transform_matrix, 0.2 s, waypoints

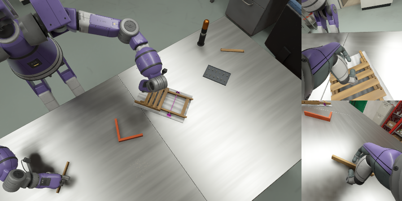R 518 -171 9, -17 16 -97, 70 72 -1, 16, tips 17 25 106, 17 68 108, 6 43 74, -10 40 66. L 373 454 55, -1 30 -95, 81 56 17, 16, tips 17 -25 106, 17 -68 107, 7 -44 74, -10 -41 66. Base. Camera 896 149 1100, -39 23 -89, 55 83 -3
right matrix: -0.694 0.698 -0.175 0.518 0.679 0.716 0.162 -0.171 0.238 -0.006 -0.971 0.009; gripper: 0.016; thumb: 0.017 0.025 0.106; index: 0.017 0.068 0.108; middle: 0.006 0.043 0.074; ring: -0.010 0.040 0.066
left matrix: -0.584 0.812 -0.013 0.373 0.772 0.560 0.302 0.454 0.252 0.166 -0.953 0.055; gripper: 0.016; thumb: 0.017 -0.025 0.106; index: 0.017 -0.068 0.107; middle: 0.007 -0.044 0.074; ring: -0.010 -0.041 0.066
base: 0.000 0.000 0.000

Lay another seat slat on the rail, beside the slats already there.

right matrix: -0.694 0.699 -0.173 0.516 0.680 0.715 0.162 -0.176 0.237 -0.005 -0.972 0.004; thumb: 0.018 0.026 0.107; index: 0.018 0.069 0.108; middle: 0.006 0.044 0.073
left matrix: -0.584 0.812 -0.014 0.374 0.772 0.560 0.301 0.454 0.252 0.165 -0.954 0.055; thumb: 0.017 -0.026 0.106
